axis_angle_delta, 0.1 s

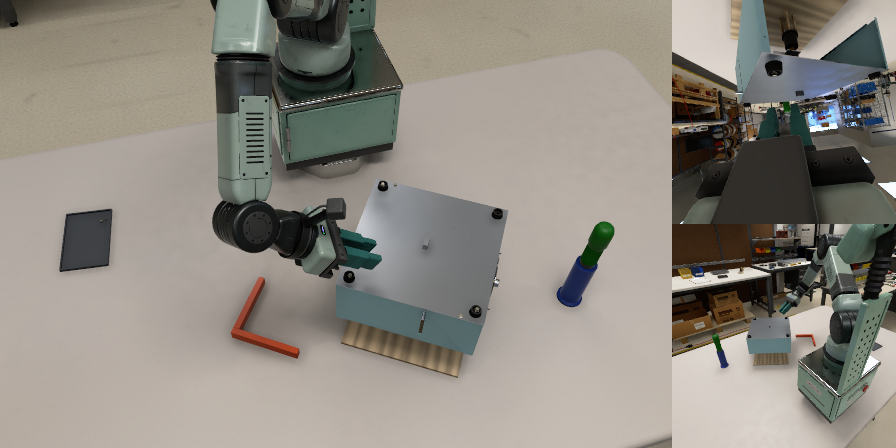R 486 -71 255, 3 81 -59, -100 3 0, 20. Camera 1046 -285 1085, -60 17 -78, 27 96 0

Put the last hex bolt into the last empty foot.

position: -3.9 -4.5 -0.9; rotation: -0.52 0.09 -0.85 14.4
